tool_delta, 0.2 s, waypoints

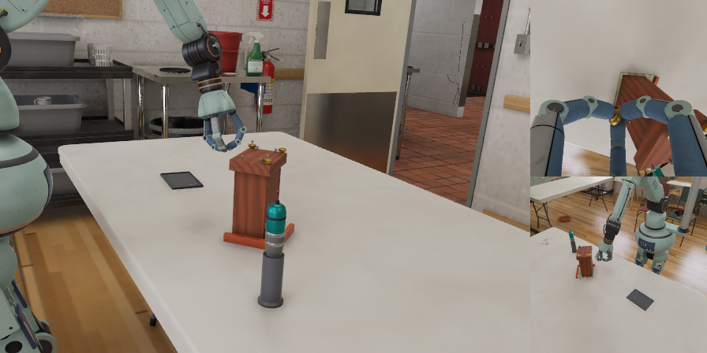R -78 318 1235, 28 94 -17, 74 -33 -59, 10, tips 0 -14 132, 10 5 132, -11 6 132. Base. Camera 494, 2 29 96, 100 -6 0

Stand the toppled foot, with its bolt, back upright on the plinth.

R507458560503497503490t500504497i498500499m502497498 B500500500
